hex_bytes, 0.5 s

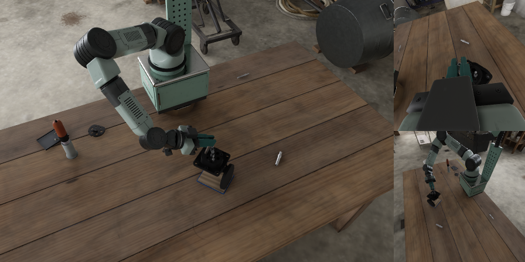R 67 897 696, 87 41 29, 32 0 -95, 9. Camera 1113, 1 77 64, 100 -2 0

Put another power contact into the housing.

7F97FE8537FC81D7F7FEF
